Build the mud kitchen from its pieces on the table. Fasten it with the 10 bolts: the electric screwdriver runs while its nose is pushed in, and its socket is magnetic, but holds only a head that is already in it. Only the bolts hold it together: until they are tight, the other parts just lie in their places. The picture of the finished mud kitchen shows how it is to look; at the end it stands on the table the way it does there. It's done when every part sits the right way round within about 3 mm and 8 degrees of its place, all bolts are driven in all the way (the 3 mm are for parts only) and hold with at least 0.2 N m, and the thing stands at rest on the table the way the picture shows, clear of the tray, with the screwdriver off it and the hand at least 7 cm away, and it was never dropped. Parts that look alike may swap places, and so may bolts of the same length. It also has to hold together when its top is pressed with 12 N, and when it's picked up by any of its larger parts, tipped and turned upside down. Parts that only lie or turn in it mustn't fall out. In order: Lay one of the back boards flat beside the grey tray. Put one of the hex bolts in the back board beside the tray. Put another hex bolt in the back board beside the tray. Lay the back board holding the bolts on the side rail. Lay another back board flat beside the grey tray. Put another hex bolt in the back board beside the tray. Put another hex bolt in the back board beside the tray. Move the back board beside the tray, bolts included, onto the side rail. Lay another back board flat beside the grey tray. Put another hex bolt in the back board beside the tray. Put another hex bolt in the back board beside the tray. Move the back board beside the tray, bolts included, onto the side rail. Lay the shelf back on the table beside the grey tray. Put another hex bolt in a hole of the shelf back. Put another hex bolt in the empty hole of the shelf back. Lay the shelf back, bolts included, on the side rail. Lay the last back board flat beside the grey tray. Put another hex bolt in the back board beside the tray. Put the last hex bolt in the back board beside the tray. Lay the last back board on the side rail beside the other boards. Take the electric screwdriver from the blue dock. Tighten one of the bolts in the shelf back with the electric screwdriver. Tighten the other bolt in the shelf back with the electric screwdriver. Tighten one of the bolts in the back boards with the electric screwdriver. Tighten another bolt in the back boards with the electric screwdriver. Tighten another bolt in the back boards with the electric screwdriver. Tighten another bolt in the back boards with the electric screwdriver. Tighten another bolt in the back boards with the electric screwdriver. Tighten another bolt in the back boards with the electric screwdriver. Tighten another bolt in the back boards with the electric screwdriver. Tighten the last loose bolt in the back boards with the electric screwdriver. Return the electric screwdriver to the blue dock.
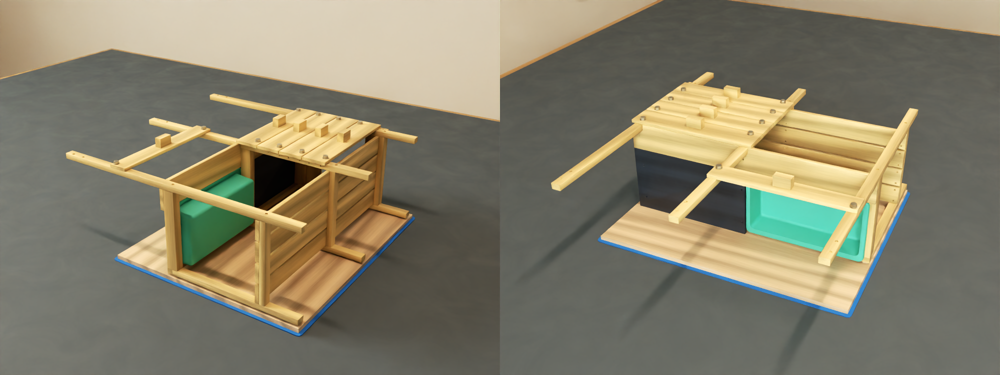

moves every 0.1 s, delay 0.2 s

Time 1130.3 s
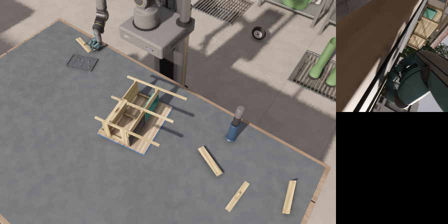C553 R391780567430542442564500423000t515534590i516545591m506538555e421682611

hold
hold
hold
hold
hold
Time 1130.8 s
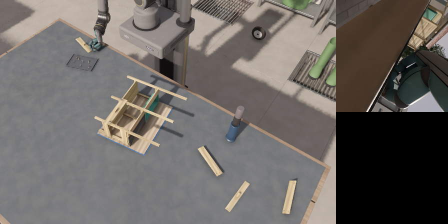C553 R391780567428535440564500423000t515534590i516544591m506538555e422685613

R500501500t500501500i500498499
Rt500501500i500499500
Rt500499500i500501500
Rt500498500i500502500
Rt500497500i500503500
hold
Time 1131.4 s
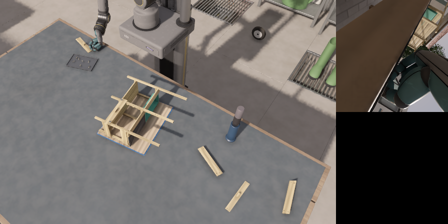C553 R391780568428535440564500423000t515534590i516545591m506538555e422685613

Rt501497500i500503500
hold
hold
hold
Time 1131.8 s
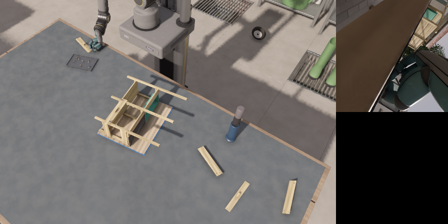C553 R391780568428535440564500423000t515531590i516547591m506538555e422685613

Rt501495501i499506501m500500501
Rt501494501i499507501m500499504
Rt500493501i498507501m499500505
Ri499502500m499500505
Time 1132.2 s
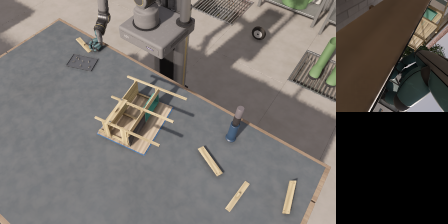C553 R391780568428535440564500423002t515529590i516549591m506538555e422685613

R499499500500500501500i499499500m500500503
R500497501499500502500i500498500m500499502
R501494502497500503500i500498500
R503493502496500504500t500502500m500500501
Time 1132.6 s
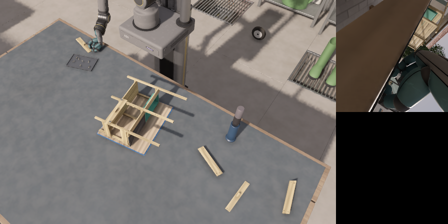C553 R391780568428535440564500423010t515523591i514555592m505537561e422685613

R503491502498500502500t500503500
R501489500504500496500
R499486499509500489500
R497485498512500486500
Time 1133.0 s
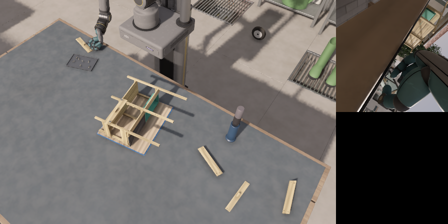C553 R392778569426530439563500423009t515524591i515553592m505536562e423685615

R497485497512500485500
R497486497512500485500
R497486497512500484500
R497485497512500484500
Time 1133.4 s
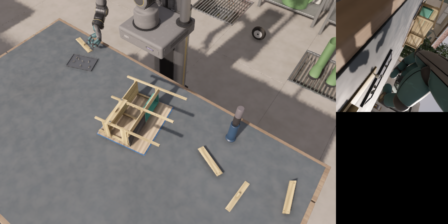C553 R391774569431546444563500423007t515525591i515553592m505537562e423673608

R498487497510500487500
R499492498506500492500
hold
hold
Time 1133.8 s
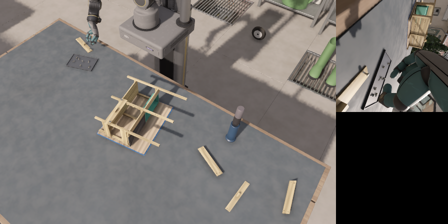C553 R391769568443568454563500423007t515525591i515553592m505537562e424662598

hold
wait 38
R498500499501501499500
R494501497501503498500
R488502495501506496500
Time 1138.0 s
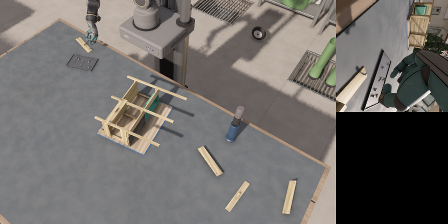C553 R391768567445570455563500423007t515525591i515553592m505537562e425661596

R482504493500511494500
R477505492500515493500t499499500e496504499
R475505491501517492500t500502499i501497499m500500499
R475504490501517492500t500505497i501494497m500500497
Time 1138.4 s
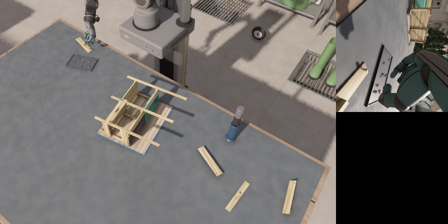C553 R387769566445573459558498418007t515525591i515553592m505537562e424661595

R476503489501517492500t500507497i501493497
R477502489501518492500t500499501i500502501m500500501
R479502490501518493500i499504502
R481502490500518493500
